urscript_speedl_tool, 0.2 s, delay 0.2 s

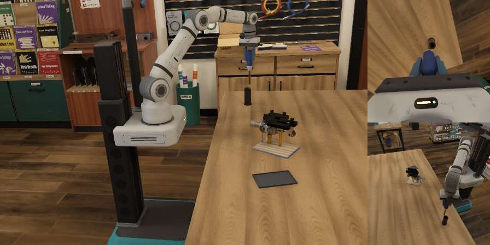R 344 476 2078, 0 100 0, -86 0 51, 34. Base. Camera 758, -3 38 93, 100 7 0

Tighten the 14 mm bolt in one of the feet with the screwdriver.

speedl(in_tool([0.144, -0.184, -0.017, -0.01, -0.01, -0.08]), a=5)
rq_move(254)
set_base([0.000, 0.000, 0.00])
